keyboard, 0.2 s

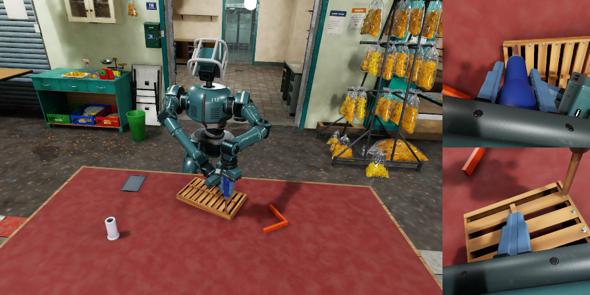R 57 802 1029, 65 59 -48, -59 0 -81, 0. L 49 701 937, -1 100 -1, -72 0 70, 35. Base. Camera 1625, 1 47 88, 100 -3 0

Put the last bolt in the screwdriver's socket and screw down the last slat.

L> f2 x35
